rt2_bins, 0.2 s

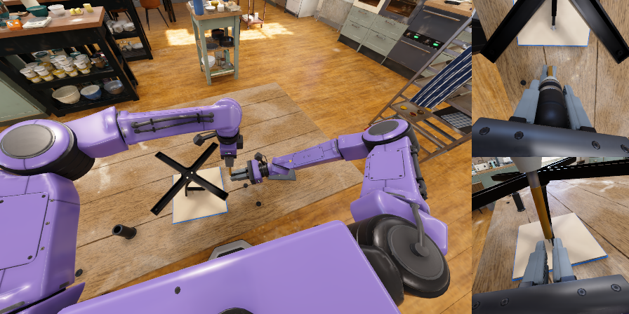R 428 -92 126, 17 95 -28, 98 -17 0, 13. L 430 -81 269, 1 0 -100, 97 -23 1, 35. Base. Camera 119 -19 751, 54 -15 -83, -27 -96 0

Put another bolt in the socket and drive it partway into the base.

0 128 128 128 128 128 128 220 128 129 158 128 128 128 188 128 128 128
